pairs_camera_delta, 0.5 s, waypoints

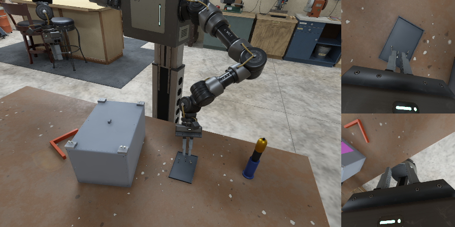R -587 -294 1028, 8 91 41, -74 -22 63, 39. L 70 170 856, -7 99 10, -100 -7 0, 12. Base. Camera 678, 5 -81 -58

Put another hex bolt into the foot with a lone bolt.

R: position x=+0 y=+0 z=+0 | L: position x=-3 y=+20 z=+17 | base forward=+0 left=+0 turn_left=+0.0
